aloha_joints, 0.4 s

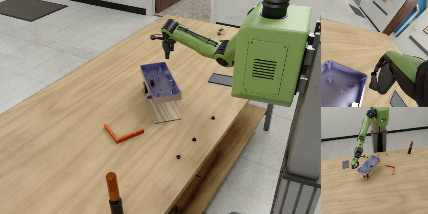R joints 29 34 74 -83 52, 563 -510 167, -1 -1 -100, 44 -90 1, 5, tips 18 32 107, 18 59 108, 7 44 67, -10 42 59. Torso joints 761. Base. Camera -17 878 937, 34 -74 -58, -92 -39 -4
[0.501, 0.594, 1.291, -1.445, 0.916, 0.05, 0.018, 0.032, 0.107, 0.018, 0.059, 0.108, 0.007, 0.044, 0.067, -0.010, 0.042, 0.059, 0.761, 0.000, 0.000, 0.000]

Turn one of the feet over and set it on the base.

[0.501, 0.594, 1.291, -1.445, 0.916, 0.00, 0.019, 0.035, 0.105, 0.019, 0.054, 0.105, 0.007, 0.044, 0.067, -0.010, 0.041, 0.060, 0.761, 0.000, 0.000, 0.000]
